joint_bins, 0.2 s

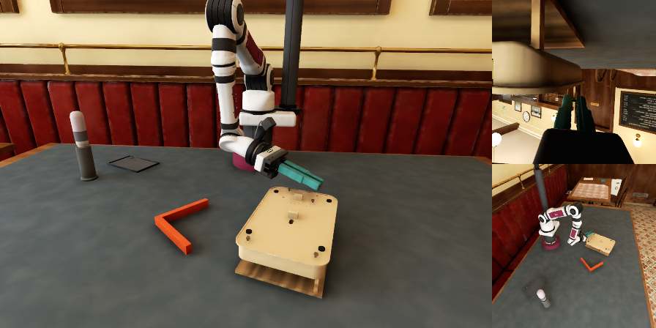R joints 16 57 136 80 97 -39, 355 135 90, 53 82 -23, -83 55 6, 6. Camera 898 12 334, -93 -5 -35, -6 100 1

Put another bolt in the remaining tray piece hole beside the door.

129 132 124 126 127 133 0
